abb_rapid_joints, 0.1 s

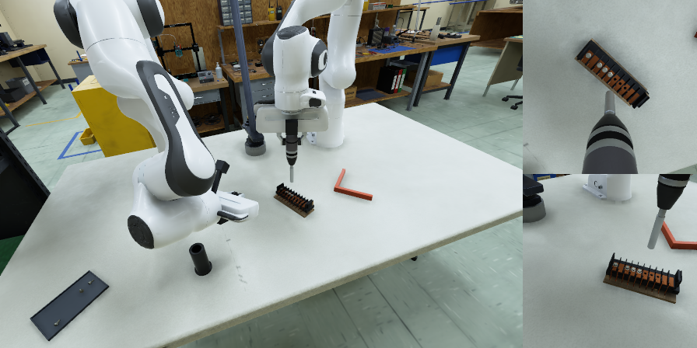R joints -7 24 10 122 45 86 24, 481 -190 923, -57 72 -40, 76 65 9, 10. L joints -75 6 121 134 -7 49 26, 410 7 1015, 0 0 -100, 41 91 1, 35. Camera 993 -254 1360, -78 21 -59, 31 95 -7
T_ROB_R: MoveAbsJ [-6.9,24.5,9.8,121.9,45.4,86.1,23.7], vmax, fine, tool0;
T_ROB_R: g_MoveTo 10.0;
T_ROB_L: MoveAbsJ [-75.1,5.6,120.8,134.1,-6.7,49.1,26.5], vmax, fine, tool0;
T_ROB_L: g_MoveTo 35.4;

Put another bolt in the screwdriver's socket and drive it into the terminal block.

T_ROB_R: MoveAbsJ [-10.3,23.4,8.0,120.4,39.7,87.7,11.8], vmax, fine, tool0;
T_ROB_L: MoveAbsJ [-74.9,6.1,120.6,132.4,-7.1,51.0,27.6], vmax, fine, tool0;
T_ROB_L: g_MoveTo 0.4;
